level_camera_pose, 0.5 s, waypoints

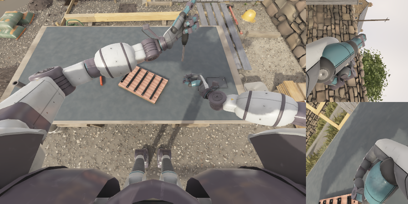R 198 609 414, -88 26 40, 47 34 81, 0, tips 24 49 132, 28 65 134, 9 55 82. L 199 276 456, 74 -54 -40, -52 -9 -85, 0, tips 84 -118 98, 32 -44 81, 7 -42 72. Base. Head 0 68. Camera 725, 0 93 38, 100 0 0
R550652354412526540547534581000t500500500i500500500m500500500 L550569364574446460448491415000t500500500i500500500m500500500 B500500500 E500500

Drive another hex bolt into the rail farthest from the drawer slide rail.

R548652353409525534540529587000t501502500i501498500m500499500 L552567365574446460448491415000t499500500i500498496m500496498
